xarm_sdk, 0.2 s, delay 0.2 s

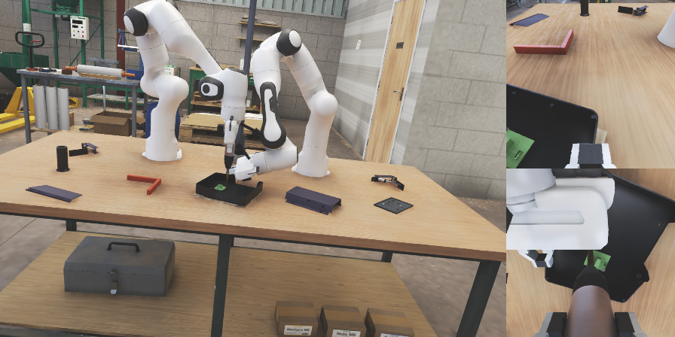R 423 -21 177, 0 0 -100, 100 -1 0, 37. L 344 -22 58, 0 -94 -34, -100 0 0, 0. Camera 1781 46 527, -95 2 -30, -1 99 10
right.set_servo_cartesian([422.6, -20.6, 177.3, -179.9, -0.2, 89.6])
right.set_gripper_position(394)
left.set_servo_cartesian([344.3, -21.6, 57.7, -179.7, -70.2, -90.4])
left.set_gripper_position(0)

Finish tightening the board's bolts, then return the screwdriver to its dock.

right.set_servo_cartesian([422.1, -21.9, 177.1, -180.2, -0.4, 89.6])
right.set_gripper_position(288)
left.set_servo_cartesian([343.4, -21.0, 54.8, -180.0, -69.8, -90.2])
